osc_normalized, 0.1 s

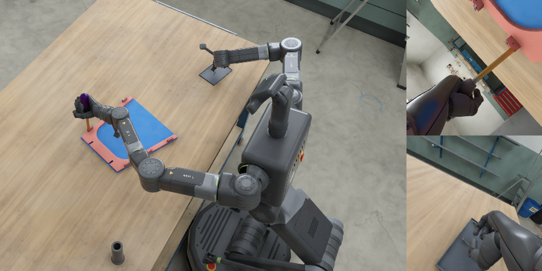R 465 -508 32, 24 -4 -97, -5 -100 3, 0, tips 17 36 107, 19 58 108, 6 43 74, -10 40 66, -21 39 60. L 822 145 154, 78 62 -10, -60 78 16, 0, tips 35 -62 104, 20 -35 71, 5 -34 71, -9 -30 67, -21 -28 65. Base. Camera 2 1030 1631, 17 -57 -80, -89 -43 12

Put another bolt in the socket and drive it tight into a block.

[0.000, 0.000, 0.000, 0.000, 0.000, 0.000, 1.00, 0.000, 0.000, 0.000, 0.000, 0.000, 0.000, 0.000, 0.000, 0.000, 0.000, 0.000, 0.000, 0.000, 0.000, 0.000, 0.002, -0.001, -0.001, 0.000, 0.000, 0.000, 1.00, 0.000, 0.000, 0.000, 0.000, 0.000, 0.000, 0.000, 0.000, 0.000, 0.000, 0.000, 0.000, 0.000, 0.000, 0.000, 0.000, 0.000, 0.000]
